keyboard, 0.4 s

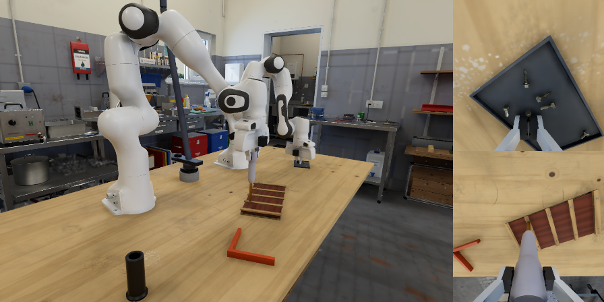R 106 254 982, 1 100 0, 59 0 81, 34. L 470 448 1617, 0 100 0, 64 0 -76, 2. Camera 464, 1 23 97, 100 -2 0

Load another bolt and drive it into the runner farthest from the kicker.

R> d6 r6 w7 k2 j1 x10 L> a1 r11 s1 q1 x2
